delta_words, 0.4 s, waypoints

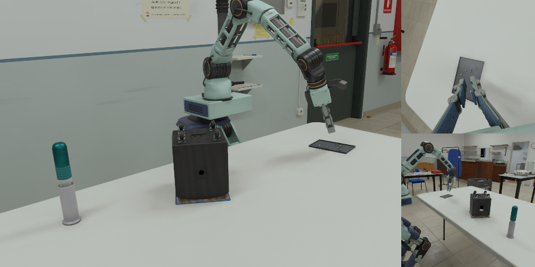R 472 361 1248, 37 91 19, -22 29 -93, 12. Base. Camera 1216, -1 28 96, 100 5 0

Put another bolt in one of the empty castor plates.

R right 44 down 12 away 37 tipnear 13 ccw 22 tipright 2 B500500500
